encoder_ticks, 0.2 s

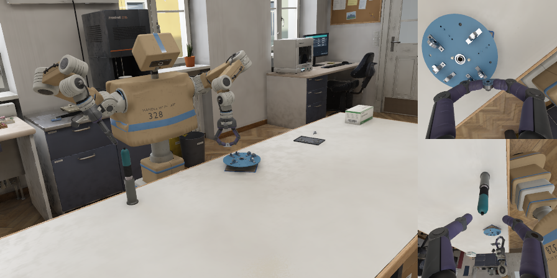R joints 164 60 -141 95 -85 50 -46, 350 -399 275, 10 43 -90, -97 25 1, 56, tips 0 -36 146, 0 36 146. L joints 122 17 -119 111 -63 19 -131, 364 166 94, -1 0 -100, -68 -73 0, 14, tips 0 16 130, 0 -14 130. Torso joints 396. Base. Camera 1535 -876 643, -75 59 -31, 64 77 -7
3909,2734,443,3126,1086,2619,1519,56,0,-36,146,0,36,146,3439,2245,699,3317,1334,2263,552,14,0,16,130,0,-14,130,396,0,0,2048

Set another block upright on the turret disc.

3909,2734,443,3127,1086,2619,1520,56,0,-36,146,0,36,146,3405,2216,713,3241,1316,2263,708,0,0,7,125,0,2,119,396,0,0,2048
